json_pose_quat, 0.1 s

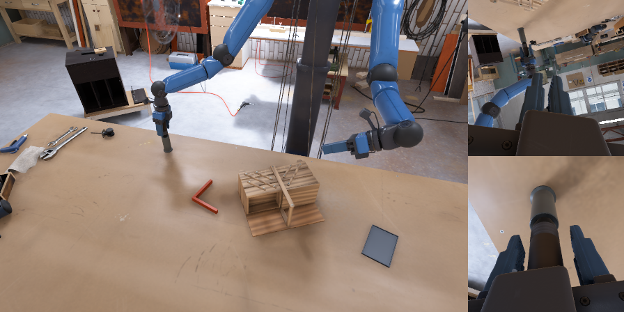R 405 -653 131, 0 -12 -99, 100 0 0, 56. L 632 91 358, -4 -88 -47, 88 -25 40, 10. Base. Camera 1379 -3 948, -72 -21 -67, -28 96 -1
{"right": {"position": [0.405, -0.653, 0.131], "rotation": [0.042, 0.705, 0.707, -0.040], "gripper": 0.056}, "left": {"position": [0.632, 0.091, 0.358], "rotation": [0.433, 0.740, 0.433, -0.279], "gripper": 0.010}, "base": [0.000, 0.000, 0.000]}

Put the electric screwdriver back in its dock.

{"right": {"position": [0.404, -0.651, 0.147]}, "left": {"position": [0.632, 0.091, 0.359]}}
